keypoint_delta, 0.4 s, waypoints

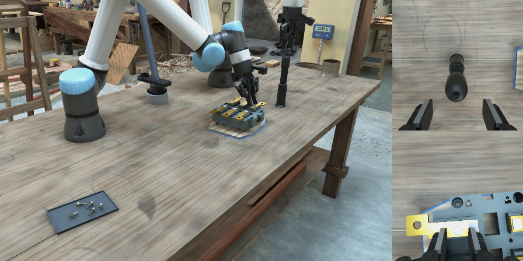R 218 418 1190, 30 92 -24, -65 1 -76, 25. L 389 242 1391, 0 100 0, -65 0 -76, 56. Camera 520, 0 42 91, 100 -1 0

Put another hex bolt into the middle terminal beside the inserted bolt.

R500497500503500503497500497
